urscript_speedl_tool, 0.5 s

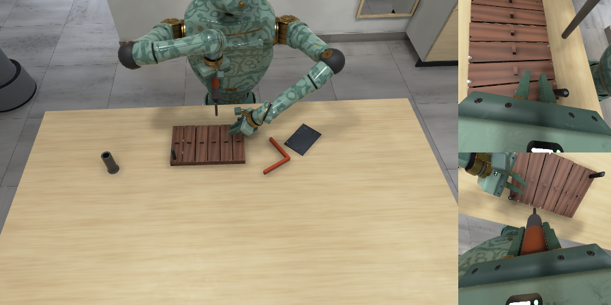R -66 926 961, 0 100 0, -85 0 -52, 34. L -1 1122 909, -64 74 21, 27 -4 96, 19. Base. Camera 1190, -1 82 58, 100 1 0

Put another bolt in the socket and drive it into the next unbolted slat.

speedl(in_tool([0.051, -0.058, -0.059, 0.00, 0.00, 0.00]), a=5) # right
rq_move(255) # right
speedl(in_tool([-0.098, 0.030, -0.081, 0.15, -0.31, -1.34]), a=5) # left
rq_move(229) # left
set_base([0.000, 0.000, 0.000])
